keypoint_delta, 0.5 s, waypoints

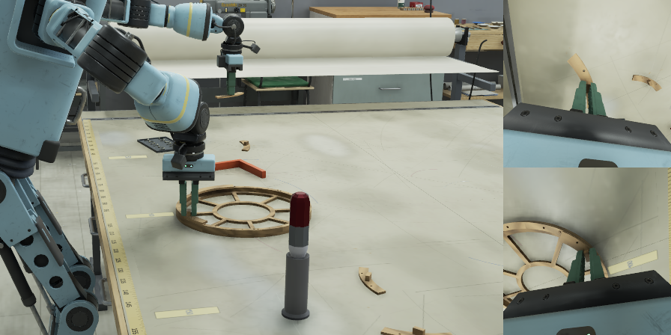R -124 586 1682, 0 100 0, -100 0 -5, 11. L -56 488 2571, -1 100 0, 27 1 -96, 7. Base. Camera 620, 1 28 96, 100 -2 0

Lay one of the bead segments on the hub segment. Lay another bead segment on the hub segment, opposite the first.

R501494500507499500493499500 L500500500498500506502500494 B500500500
